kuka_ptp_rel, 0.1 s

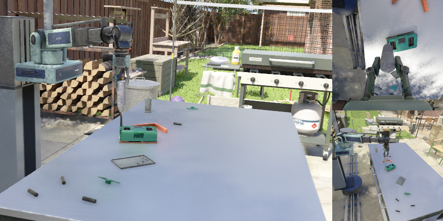R joints 32 97 86 86 0 -96 49, 584 -336 251, 3 -1 -100, 99 15 2, 37. Torso joints 675. Base. Camera 1145 -2028 555, -20 95 -23, 98 21 5

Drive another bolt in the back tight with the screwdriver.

GRIP(1.4)
